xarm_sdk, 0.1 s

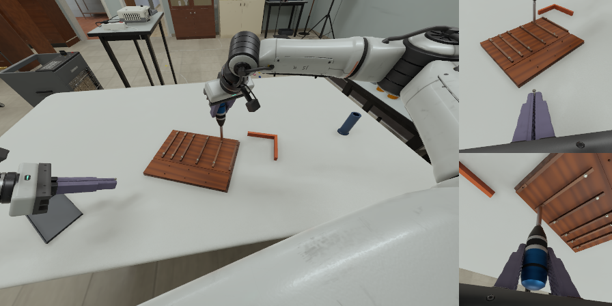R 596 -151 161, 53 8 -84, -16 99 0, 37. L 469 229 84, 19 -71 -68, -92 -37 12, 2. Base. Head -20 50. Camera 141 -26 489, 60 -22 -77, -34 -94 0
right.set_servo_cartesian([596.0, -150.5, 161.4, -179.8, 32.7, -170.8])
right.set_gripper_position(247)
left.set_servo_cartesian([469.0, 228.7, 84.2, 169.6, -46.4, -60.5])
left.set_gripper_position(11)
base.move(0.0, 0.0, 0.0)
head.move(-19.9, 50.1)

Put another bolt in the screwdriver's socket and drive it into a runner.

right.set_servo_cartesian([596.7, -150.9, 156.7, -179.8, 32.6, -170.9])
right.set_gripper_position(182)
left.set_servo_cartesian([465.9, 184.0, 88.8, 169.3, -55.2, -61.7])
left.set_gripper_position(0)
base.move(0.0, 0.1, 0.0)
